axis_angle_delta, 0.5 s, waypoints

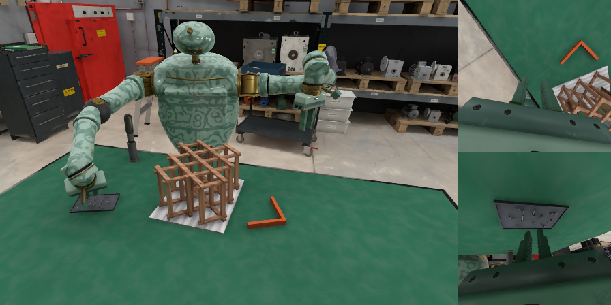R 564 -336 62, -54 -26 -80, 47 -88 -2, 13. L 440 419 274, 0 0 -100, 56 -83 0, 26. Base. Camera 1320 127 628, -88 2 -47, 1 100 2

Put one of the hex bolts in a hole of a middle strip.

right position: -3.2 -1.2 -4.5; rotation: -0.85 -0.15 0.50 1.8
left position: 0.0 0.0 0.0
